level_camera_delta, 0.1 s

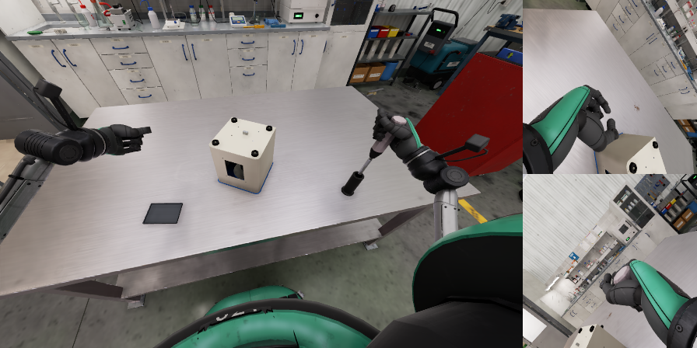R 299 267 419, -89 -5 46, 46 -18 87, 0, tips 36 65 102, 20 36 70, 5 35 70, -9 29 67, -21 28 67. L -318 317 423, 67 34 66, 73 -46 -51, 4, tips 18 -33 106, 18 -60 108, 6 -44 74, -10 -41 65, -22 -39 60. Base. Camera 574, 1 77 64, 100 -2 0

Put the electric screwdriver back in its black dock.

R500502500500500499500t498507496i501506483m499508487r498510482l499513481 L500500500500500500501t500500500i500500500m500500500r500500500l500500500 B500500500
